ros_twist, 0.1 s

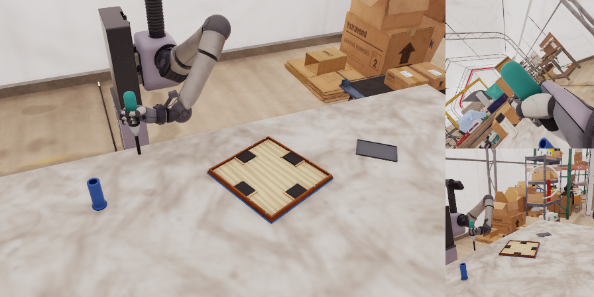R -176 -502 287, -73 -68 13, -67 74 9, 0, tips 31 50 88, 16 28 64, 4 26 63, -7 23 59. Base. Camera -232 -1495 914, 28 74 -61, 94 -35 0

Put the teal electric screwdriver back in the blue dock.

twist: {linear: {x: -0.101, y: 0.061, z: 0.017}, angular: {x: -0.01, y: 0.00, z: -0.18}}
gripper: {position: 0.000}
thumb: {thumb_x: 0.000, thumb_y: 0.000, thumb_z: 0.000}
index: {index_x: 0.000, index_y: 0.000, index_z: 0.000}
middle: {middle_x: 0.000, middle_y: 0.000, middle_z: 0.000}
ring: {ring_x: 0.000, ring_y: 0.000, ring_z: 0.000}
cmd_vel: {linear: {x: 0.000, y: 0.000}, angular: {z: 0.00}}
